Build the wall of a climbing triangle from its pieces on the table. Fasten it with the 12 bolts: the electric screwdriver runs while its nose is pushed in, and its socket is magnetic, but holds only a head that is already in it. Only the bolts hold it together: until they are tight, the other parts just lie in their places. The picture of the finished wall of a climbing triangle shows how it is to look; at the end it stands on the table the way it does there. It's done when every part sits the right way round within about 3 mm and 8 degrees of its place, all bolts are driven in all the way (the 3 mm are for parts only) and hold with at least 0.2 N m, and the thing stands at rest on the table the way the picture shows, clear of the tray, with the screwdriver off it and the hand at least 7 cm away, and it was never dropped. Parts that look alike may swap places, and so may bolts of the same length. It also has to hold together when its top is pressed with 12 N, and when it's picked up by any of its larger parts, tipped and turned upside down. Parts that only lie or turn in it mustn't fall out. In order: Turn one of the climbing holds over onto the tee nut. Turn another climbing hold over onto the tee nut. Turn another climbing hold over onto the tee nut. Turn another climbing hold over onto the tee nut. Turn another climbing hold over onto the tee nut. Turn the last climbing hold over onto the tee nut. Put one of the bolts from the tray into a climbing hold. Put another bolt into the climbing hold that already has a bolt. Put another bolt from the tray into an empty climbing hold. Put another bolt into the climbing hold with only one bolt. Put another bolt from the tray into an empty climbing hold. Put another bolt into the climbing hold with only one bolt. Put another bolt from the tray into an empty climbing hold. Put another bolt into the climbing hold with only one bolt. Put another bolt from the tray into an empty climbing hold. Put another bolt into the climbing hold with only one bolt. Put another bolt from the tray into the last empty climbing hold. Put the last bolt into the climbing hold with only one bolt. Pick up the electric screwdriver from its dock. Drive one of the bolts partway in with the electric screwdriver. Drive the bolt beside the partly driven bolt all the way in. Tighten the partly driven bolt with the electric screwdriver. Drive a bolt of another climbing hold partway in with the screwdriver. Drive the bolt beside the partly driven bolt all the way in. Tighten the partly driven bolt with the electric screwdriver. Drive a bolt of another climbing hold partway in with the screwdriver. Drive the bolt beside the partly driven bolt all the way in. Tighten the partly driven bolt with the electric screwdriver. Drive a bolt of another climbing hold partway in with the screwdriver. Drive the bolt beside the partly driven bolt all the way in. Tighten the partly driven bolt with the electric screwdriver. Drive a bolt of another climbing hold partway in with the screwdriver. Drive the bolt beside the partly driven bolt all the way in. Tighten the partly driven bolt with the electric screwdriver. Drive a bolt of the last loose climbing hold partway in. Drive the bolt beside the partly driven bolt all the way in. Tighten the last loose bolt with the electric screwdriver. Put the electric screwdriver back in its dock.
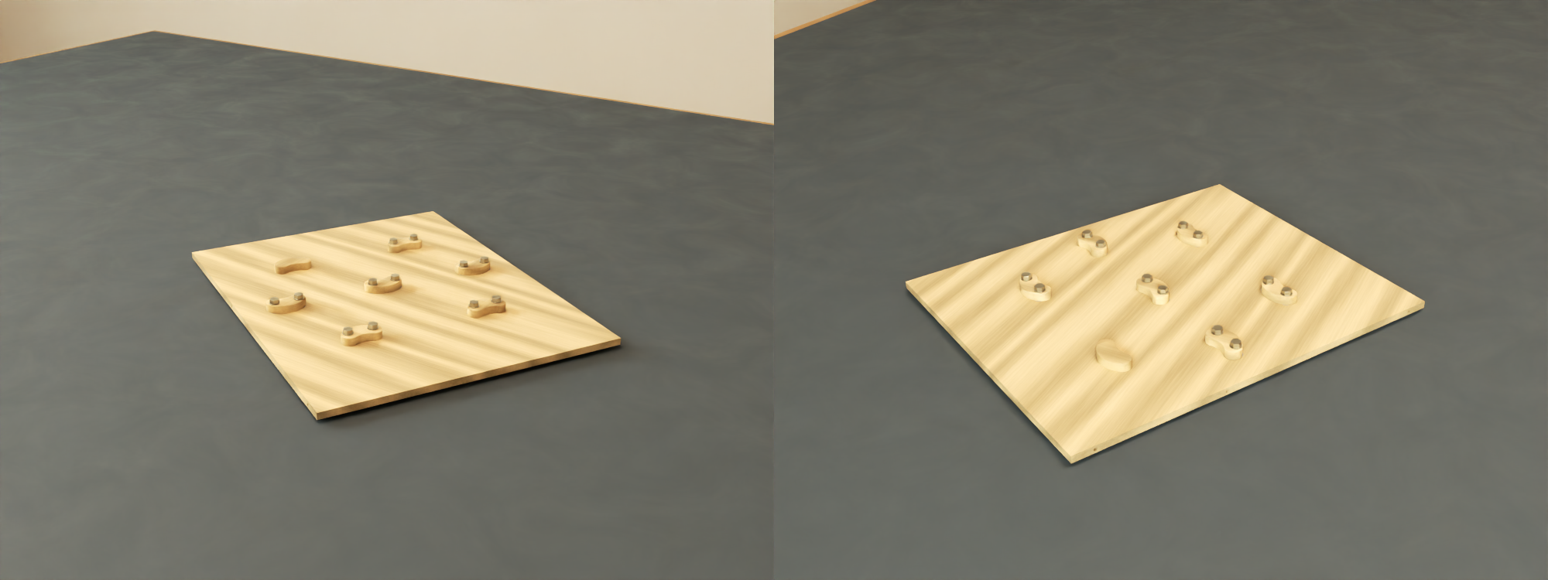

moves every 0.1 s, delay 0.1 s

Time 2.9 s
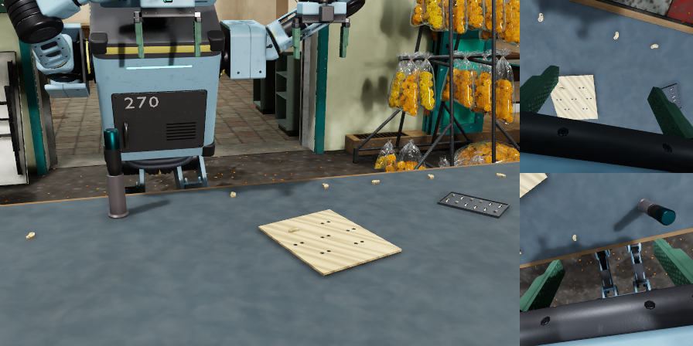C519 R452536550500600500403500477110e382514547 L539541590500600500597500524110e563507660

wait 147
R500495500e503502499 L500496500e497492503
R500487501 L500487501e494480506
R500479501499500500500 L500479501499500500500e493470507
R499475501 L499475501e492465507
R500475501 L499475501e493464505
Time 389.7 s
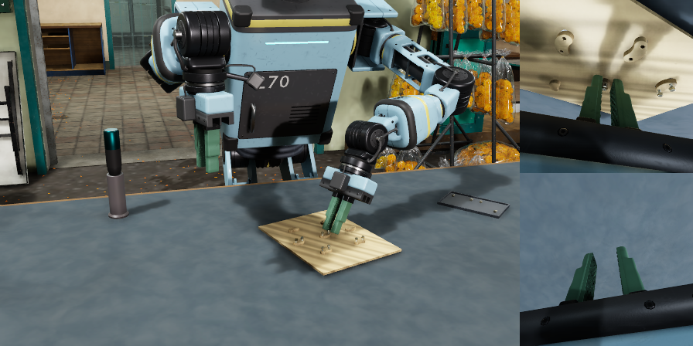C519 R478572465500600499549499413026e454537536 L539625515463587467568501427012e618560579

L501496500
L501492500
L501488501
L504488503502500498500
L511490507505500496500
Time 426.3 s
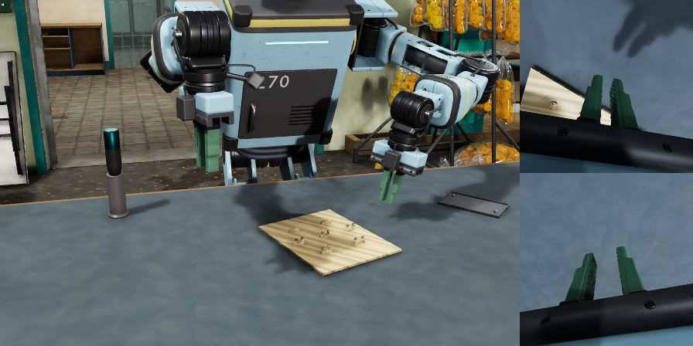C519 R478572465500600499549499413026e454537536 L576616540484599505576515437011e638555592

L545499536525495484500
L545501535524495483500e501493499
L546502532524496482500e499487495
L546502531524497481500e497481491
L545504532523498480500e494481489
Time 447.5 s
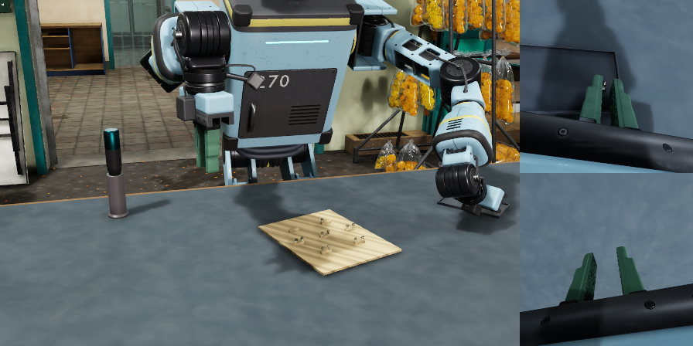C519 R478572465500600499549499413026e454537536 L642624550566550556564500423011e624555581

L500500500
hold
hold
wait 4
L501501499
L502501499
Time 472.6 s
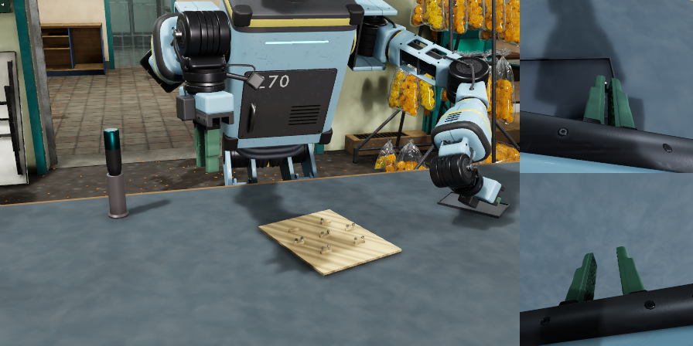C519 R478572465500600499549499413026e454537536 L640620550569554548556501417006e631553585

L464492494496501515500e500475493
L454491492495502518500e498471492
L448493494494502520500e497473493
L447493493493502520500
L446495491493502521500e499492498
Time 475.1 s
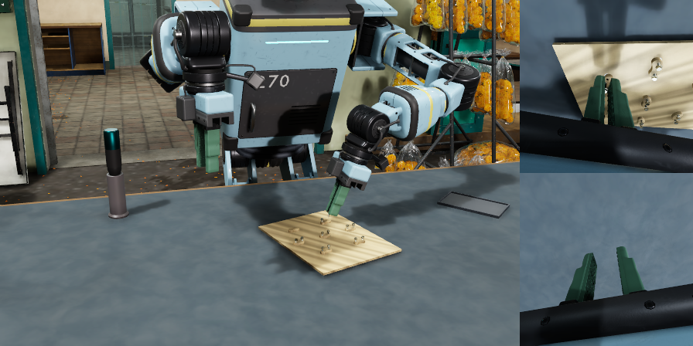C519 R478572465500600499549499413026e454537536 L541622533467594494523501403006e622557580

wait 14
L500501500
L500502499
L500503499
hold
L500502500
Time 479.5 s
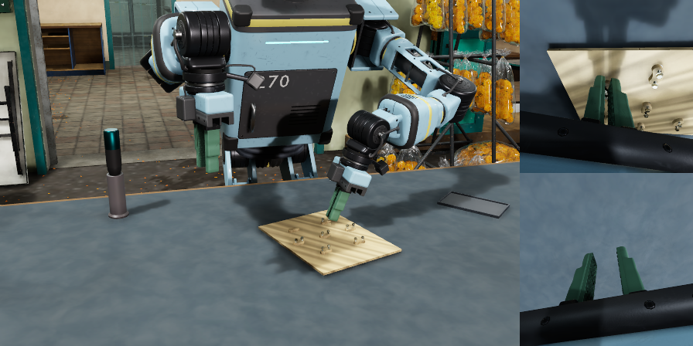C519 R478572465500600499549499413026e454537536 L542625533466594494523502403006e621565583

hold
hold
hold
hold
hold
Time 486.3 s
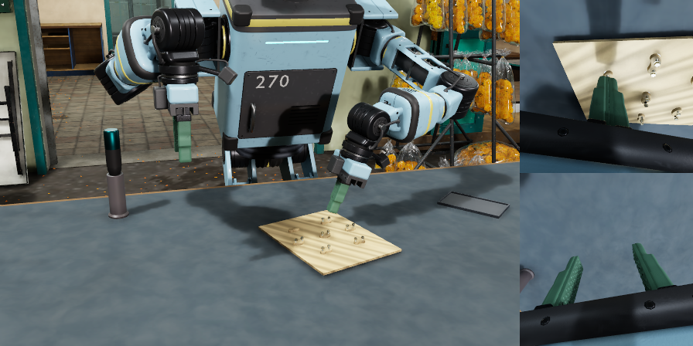C519 R462571486499600497517498402062e418544547 L542619532466594492518498402000e622562582

R469500540502519499500e450483531 L500499495483521496500
R468500541502519499500e454483534 L501500494480524495500
R468498541501519499500 L500498493479525494500
R469499541501519499500 L500499493479524492500
R470500542501519499500 L500500493478524490500
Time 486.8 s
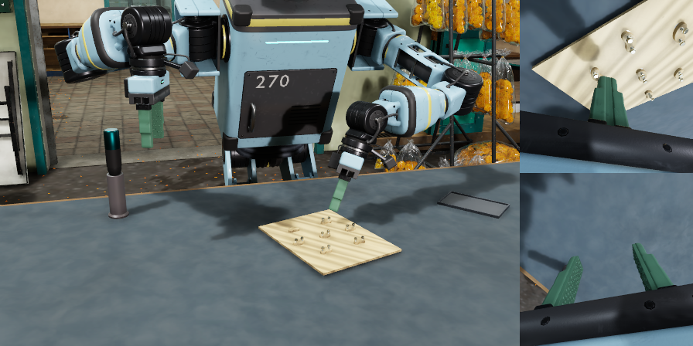C519 R445571508500600498482498402062e395538566 L541618529467591473476464410000e625560584

R469499542501519500500 L500499493478524489500
R467498543501519500500 L499499494479523488500
R467499542501519499500 L499500494480523487500
R468499541501519499500 L499500494480522486500
R470499539501518500500 L500499494479521484500
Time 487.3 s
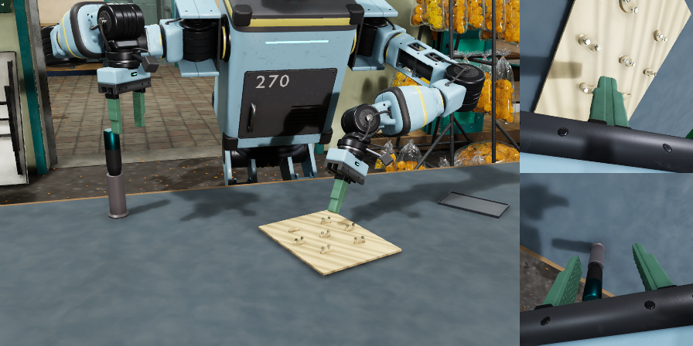C519 R428571531500600499448499414062e379531593 L541618525470582452432446450000e627558583

R473499535501516500500 L500499494479521483500
R478501529501513500500 L500499493480520482500
R484503521501510500500e496493529 L500500494481519481500e496493494
R491505511501506500500 L500500494481518480500
R496506504500503500500 L500499493481517479500
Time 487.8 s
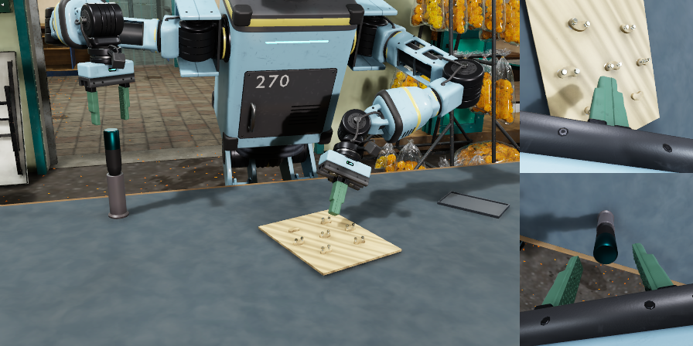C519 R417571547500600500429500430062e376524612 L541618522473570433406465500000e625555581

R499505501 L500500494483514481500
R500504500 L501501496486511483500
L501503497491508488500
L500505498494505492500
L501508499
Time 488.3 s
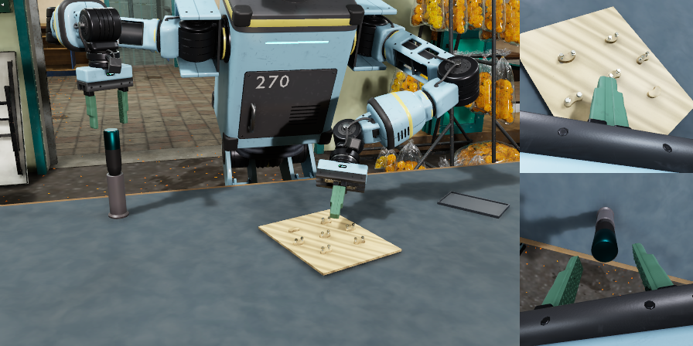C519 R416574548500600500427500431062e376524613 L541618519477558422404498527000e622554579

L501509500
L500509501
L500508501
L500506500
L500504499
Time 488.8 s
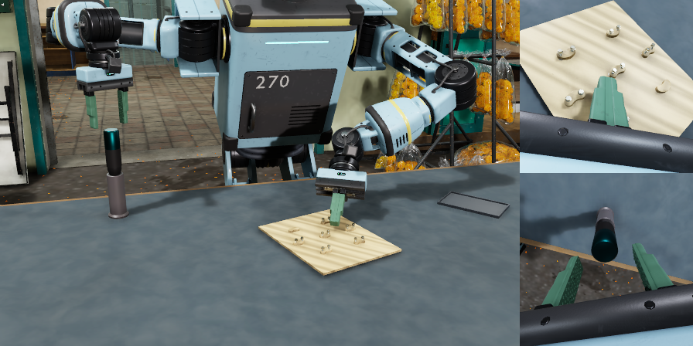C519 R416573548500600500427500431062e376524613 L541622520477558422404500528000e621557580

hold
hold
hold
hold
hold
L500500500
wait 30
R501507500
R502517500
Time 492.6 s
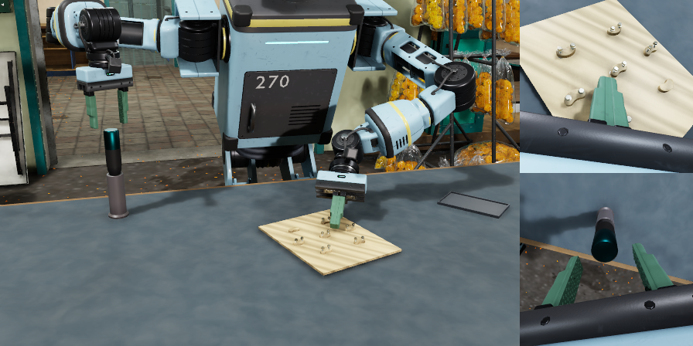C519 R416575547500600500428500431062e376524613 L541623519477558422404500528000e621557580

R501523500
R501524500
R500523501
R500522501
R500520500
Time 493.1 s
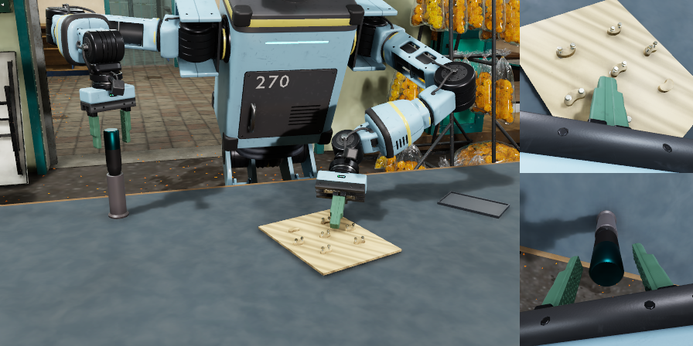C519 R417587548500600500427500431062e376524612 L541623519477558422404500528000e621557580

R500517500
R500513500
R500510500500500500460
R500506500500500500460
R500503500500500500460
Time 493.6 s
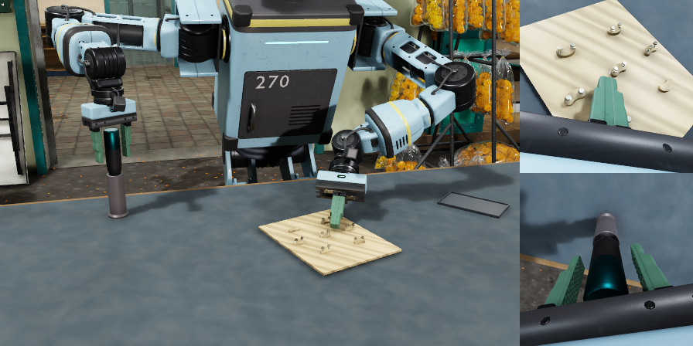C519 R417594548500600500427500431044e376524611 L541623519477558422404500528000e621557580

R500501500500500500460
R500500500500500500490
R500500500500500500490
R500500500500500500490
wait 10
Re504473495
hold
hold
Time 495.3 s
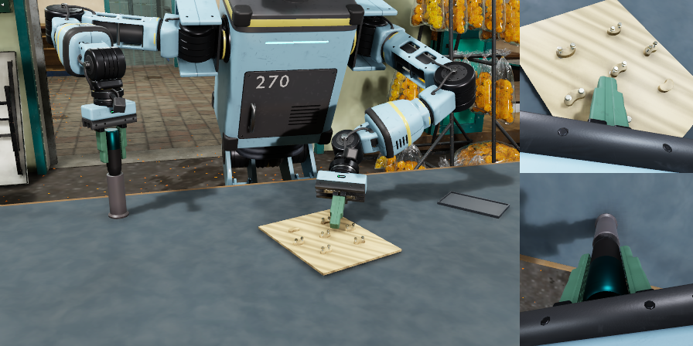C519 R417594548500600500427500431035e376521611 L541623519477558422404500528000e621557580

hold
R500499500
R500495500
R500488500
R500479500
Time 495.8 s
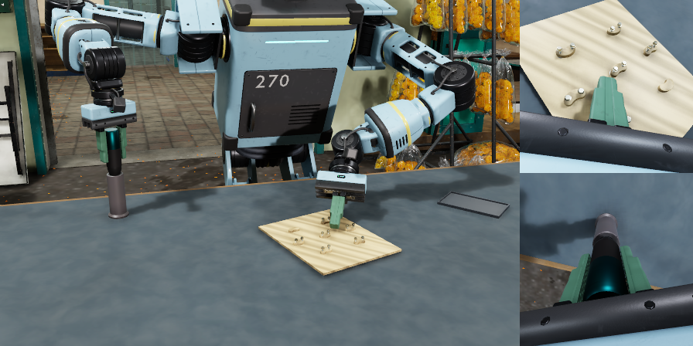C519 R417593548500600500427500431035e377517610 L541624519477558422404500528000e621557580

R500471501
R500466501
R500465500
R500466499
R500467500
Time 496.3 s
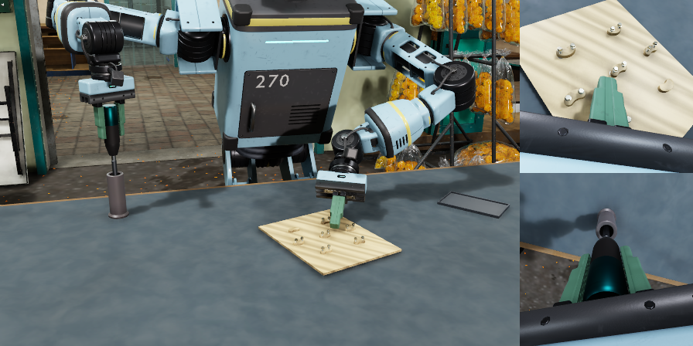C519 R417576548500600500427500431035e377514614 L541623519477558422404500528000e621557580

R502471500
R506477497
R516482493
R526487489
R535489485
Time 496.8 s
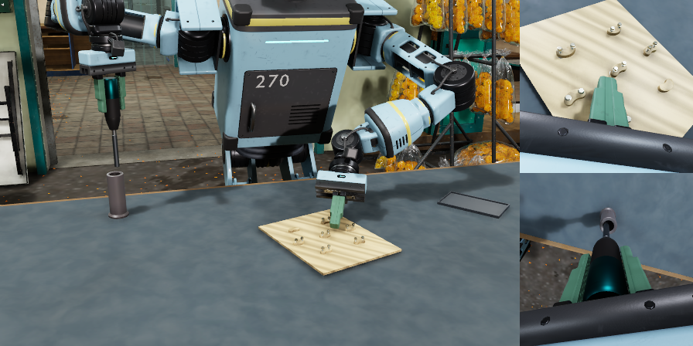C519 R420564547500600500427500431035e377516610 L541623519477558422404500528000e621557580

R539489482
R538491482e521546439
R535492483e523527449
R537493483e524508457
R542494483e527501457
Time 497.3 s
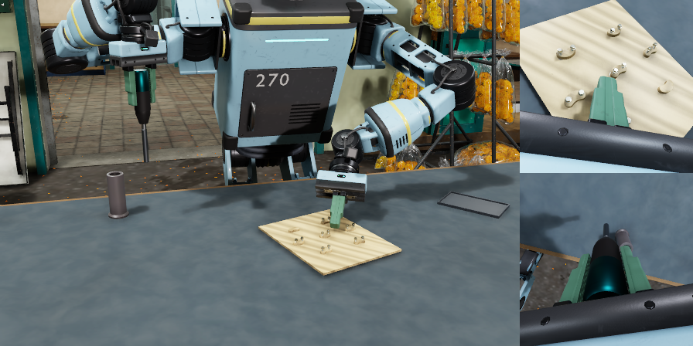C519 R441559536499600501427500431035e387537576 L541624519477558422404500528000e621557580

R546496482e528494460 L500497499499500500500
R546502483e529493464
R546499483e529487469
R546504483e529483473
R545509482e529483475
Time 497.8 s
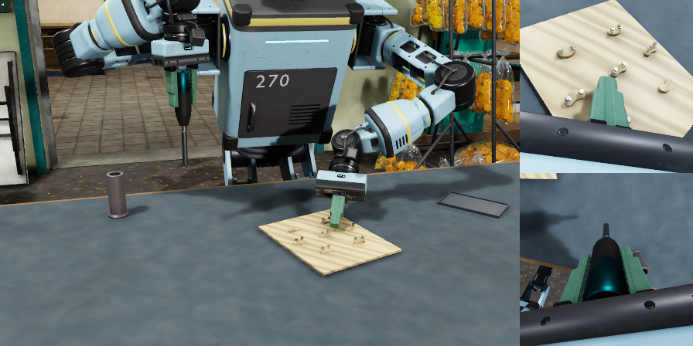C519 R466558527499600500427500431035e404532557 L541623519477557421404500528000e620557580

R544511481e530483477
R544514481e532490478
R545516481
R545520481
R545520480
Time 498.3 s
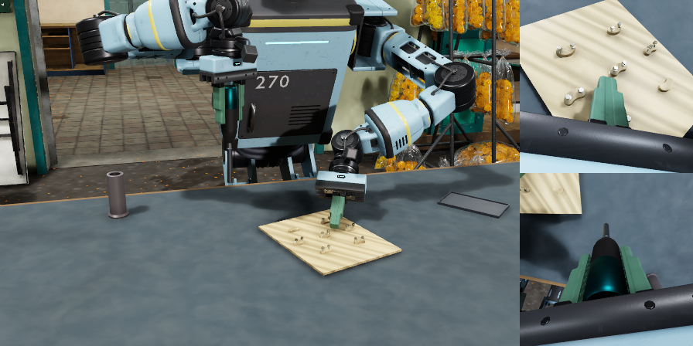C519 R487565517499600500427499431035e419527546 L541624520477557421404500528000e621558580

R544522481
R543524481
R540525482e539509490
R536523484
R529519487
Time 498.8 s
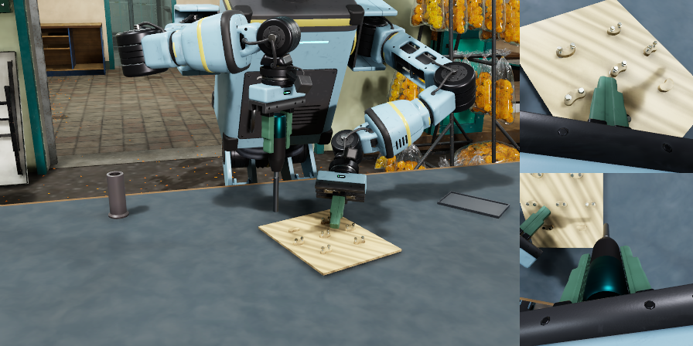C519 R513579505499600500427499431035e446533537 L541624519477557421404500528000e621558580

R520517492
R512513495
R505509497
R501507499
R500504500
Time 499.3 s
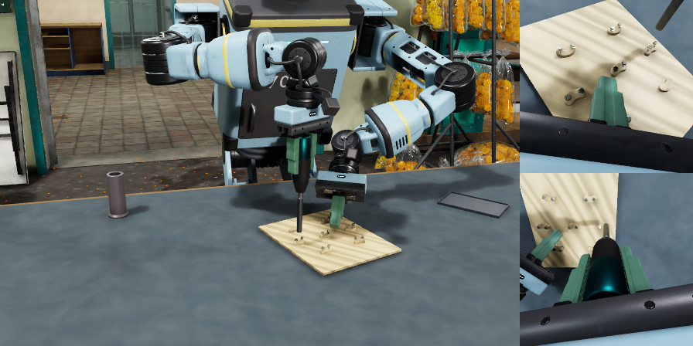C519 R521586502499600500427499431035e452536536 L541623519477557421404500528000e621558580

R500502500
hold
hold
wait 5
L500501500
L500503500
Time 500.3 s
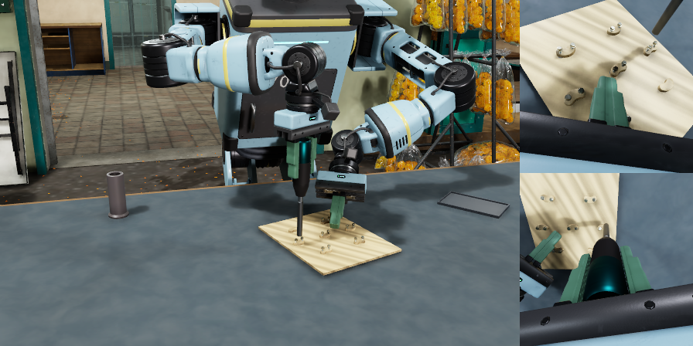C519 R521587502500600500427500431035e452537536 L541624519477557421404500528000e621558580

L500505500
L500506500
L500506500
L500507501
hold
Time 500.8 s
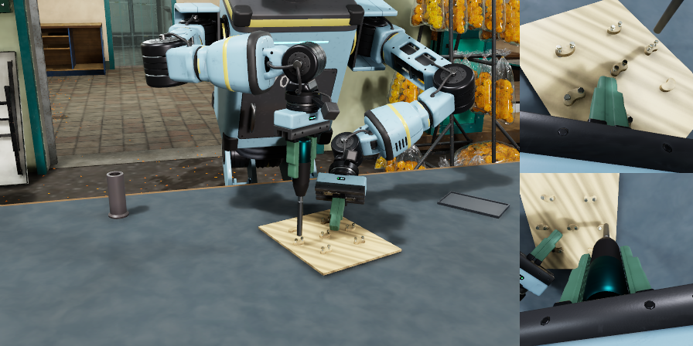C519 R521587502500600500427500431035e452537536 L541625519477556421404500528000e621559580

R500499500
L501506501
hold
hold
hold
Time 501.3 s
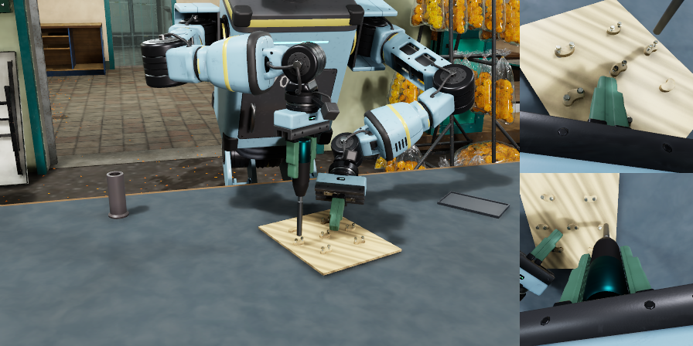C519 R521587502500600500427500431035e452537536 L541625519477556421404500528000e621559580

hold
Le502512507
hold
hold
hold
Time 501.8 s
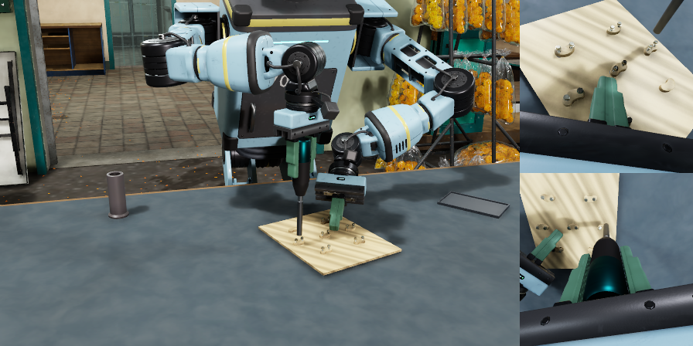C519 R521587502500600500427500431035e452537536 L541625519477556421404500528000e621562582

hold
hold
hold
hold
hold
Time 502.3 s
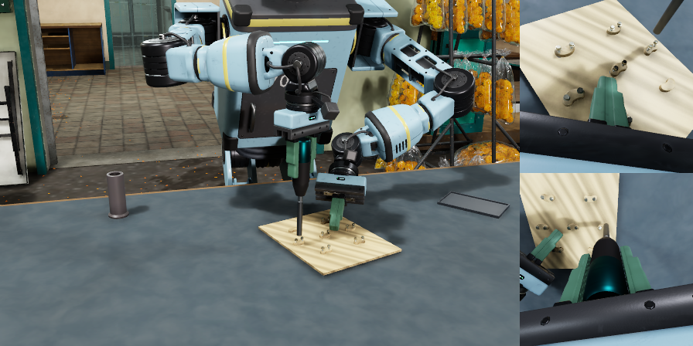C519 R521587502500600500427500431035e452537536 L541625519477556421404500528000e621562582

hold
hold
hold
hold
hold
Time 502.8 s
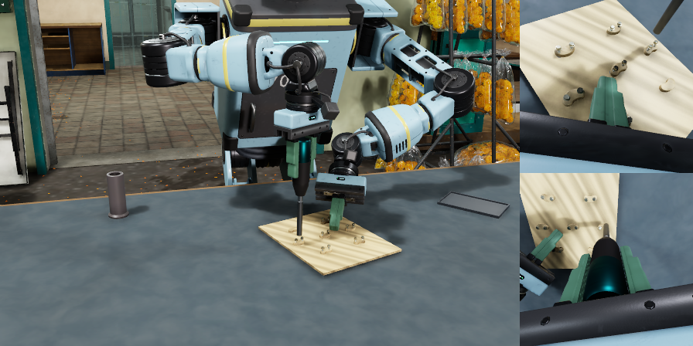C519 R521587502500600500427500431035e452537536 L541625519477556421404500528000e621562582

hold
hold
hold
hold
hold
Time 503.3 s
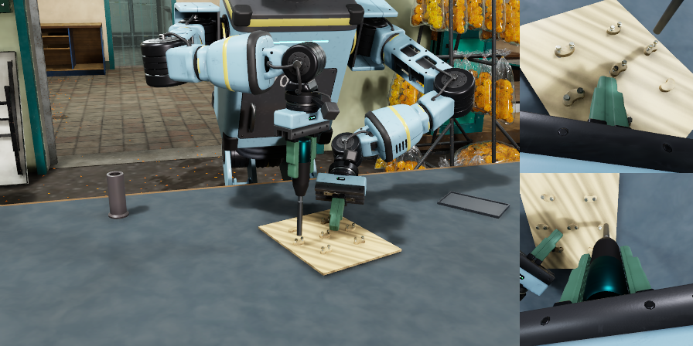C519 R521587502500600500427500431035e452537536 L541625519477556421404500528000e621562582

hold
hold
hold
hold
hold
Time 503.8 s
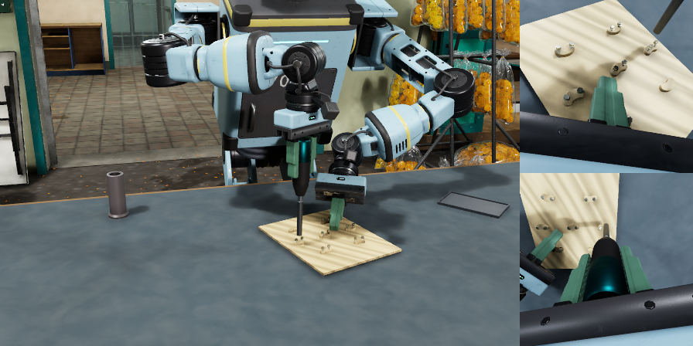C519 R521587502500600500427500431035e452537536 L541625519477556421404500528000e621562582

hold
hold
hold
hold
hold
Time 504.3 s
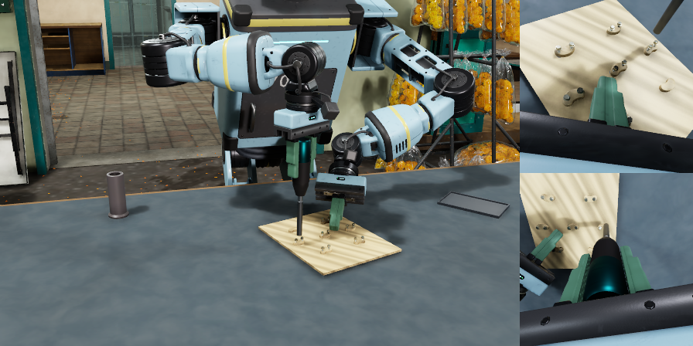C519 R521587502500600500427500431035e452537536 L541625519477556421404500528000e621562582

R500500500
R499501501
R498503502
R497503502
R497503502
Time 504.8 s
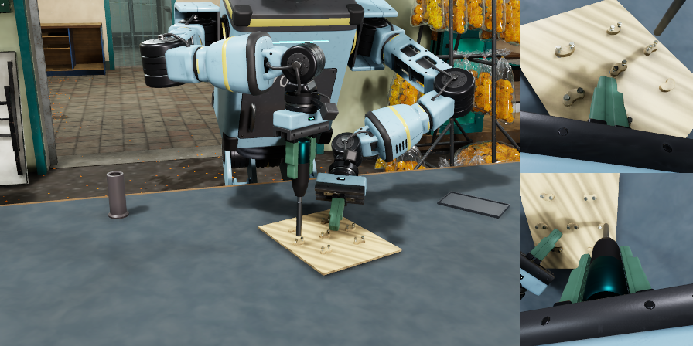C519 R520588503500600500427500431035e451537536 L541625519477556421404500528000e621562582

R498502502
R499501501
R500501500
R500502500
R500502500
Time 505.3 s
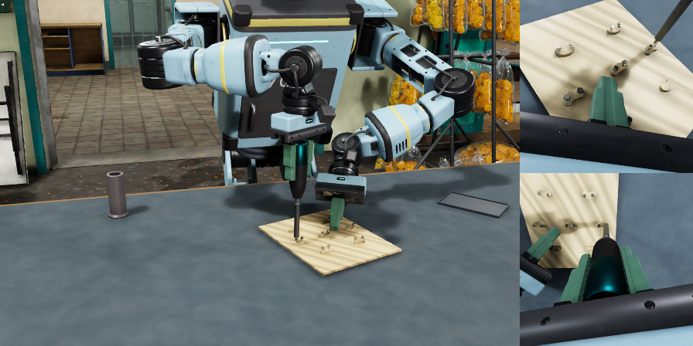C519 R519589503500600500427500431035e450538536 L541625519477556421404500528000e621562582

R500502499
R500502499
hold
R500500500
hold
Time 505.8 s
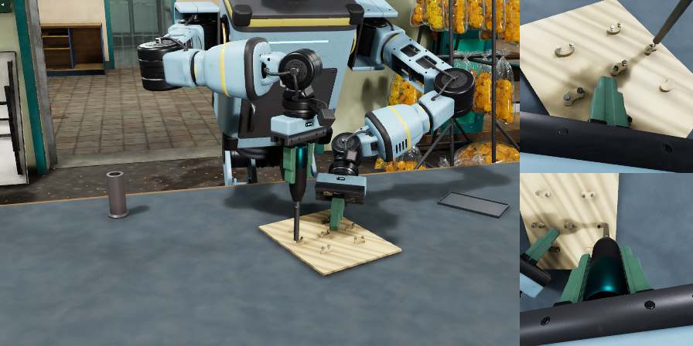C519 R519591503500600500427500431035e450539536 L541625519477556421404500528000e621562582

hold
hold
Re504529503
hold
L501506501
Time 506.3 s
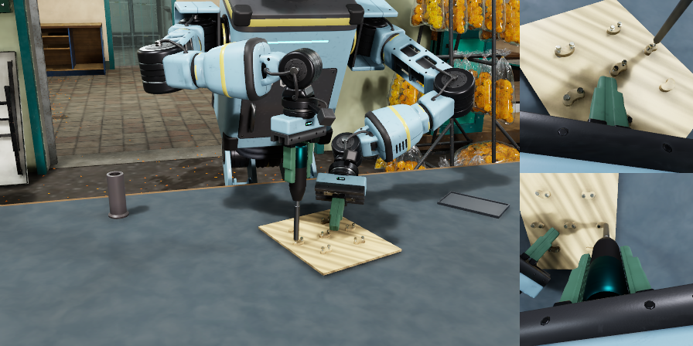C519 R519591504500600500427500431035e451546537 L541625519477556421404500528000e622562582

hold
R500501500
hold
R499501500
hold
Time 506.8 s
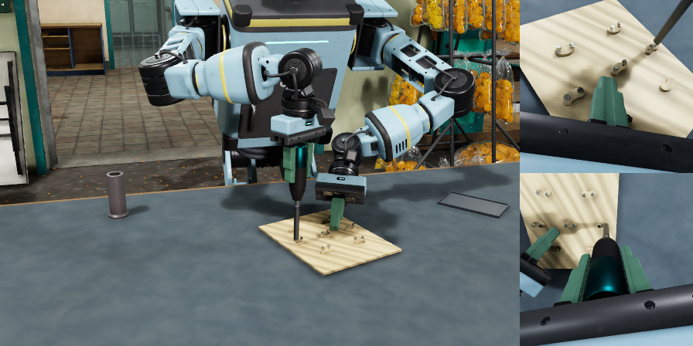C519 R519590504500600500427500431035e451546537 L541625519477556421404500528000e622562582

hold
hold
hold
Re502509502
hold
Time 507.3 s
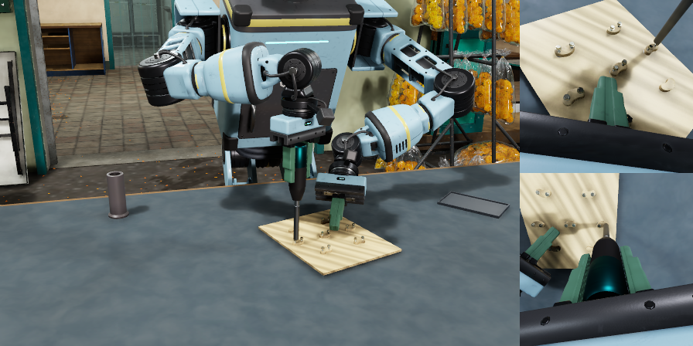C519 R519590504500600500427500431035e451547537 L541625519477556421404500528000e621562582

hold
R500502500
R500503500
hold
R500503500
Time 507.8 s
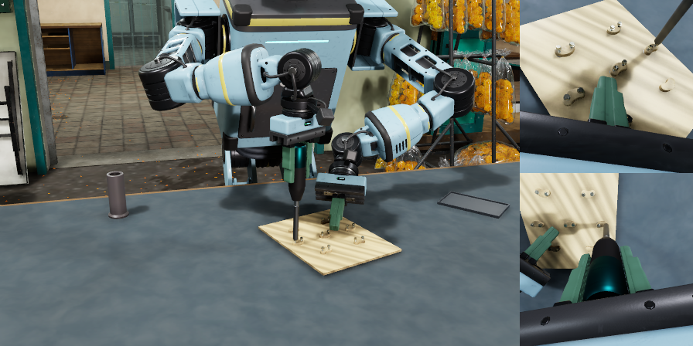C519 R519591504500600500427500431035e451548538 L541625519477556421404500528000e621562582

R500504500
hold
hold
R500503499
hold
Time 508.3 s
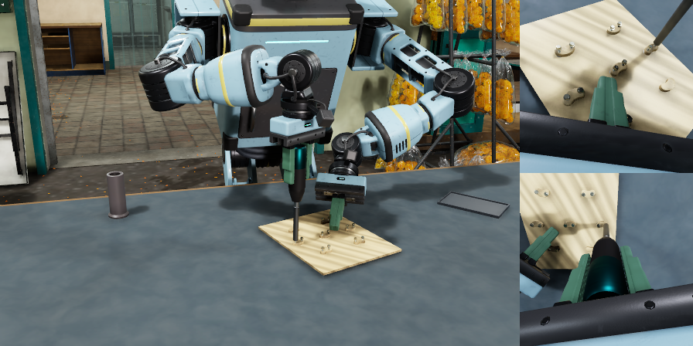C519 R519591504500600500427500431035e451549538 L541625519477556421404500528000e621562582

R500503499
hold
R500504499
hold
hold
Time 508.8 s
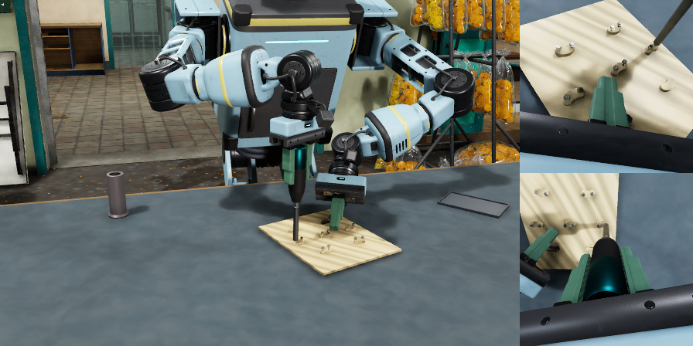C519 R519592504500600500427500431035e451549538 L541625519477556421404500528000e621562582

hold
hold
hold
hold
Re508527506
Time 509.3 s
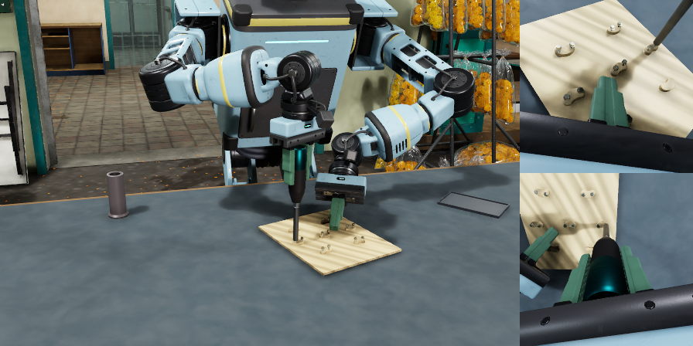C519 R519592504500600500427500431035e451549538 L541625519477556421404500528000e621562582

hold
hold
R500503499
hold
hold
